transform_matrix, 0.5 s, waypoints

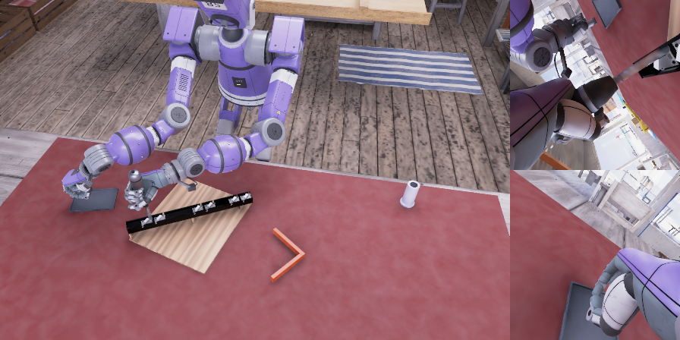R 617 -418 33, 1 -6 -100, 1 -100 6, 0, tips 17 39 106, 19 52 108, 7 44 67, -10 41 59. L 730 -152 175, 98 -16 -14, 17 98 7, 0, tips 35 -63 103, 20 -36 70, 5 -35 69, -9 -32 64. Base. Camera 1408 366 1082, -70 -16 -70, -21 98 -1
right matrix: 1.000 0.013 0.011 0.617 0.014 -0.998 -0.059 -0.418 0.011 0.059 -0.998 0.033; gripper: 0.000; thumb: 0.017 0.039 0.106; index: 0.019 0.052 0.108; middle: 0.007 0.044 0.067; ring: -0.010 0.041 0.059
left matrix: -0.127 0.170 0.977 0.730 0.089 0.983 -0.159 -0.152 -0.988 0.066 -0.140 0.175; gripper: 0.000; thumb: 0.035 -0.063 0.103; index: 0.020 -0.036 0.070; middle: 0.005 -0.035 0.069; ring: -0.009 -0.032 0.064
base: 0.000 0.000 0.000

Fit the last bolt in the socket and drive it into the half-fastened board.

right matrix: 1.000 0.013 0.010 0.615 0.013 -0.998 -0.059 -0.418 0.009 0.059 -0.998 0.042; thumb: 0.018 0.043 0.104; index: 0.020 0.047 0.105; middle: 0.007 0.045 0.064; ring: -0.010 0.041 0.058
left matrix: -0.125 0.168 0.978 0.729 0.090 0.984 -0.157 -0.152 -0.988 0.068 -0.138 0.172; thumb: 0.034 -0.066 0.102; index: 0.021 -0.044 0.057; middle: 0.006 -0.043 0.058; ring: -0.011 -0.044 0.053
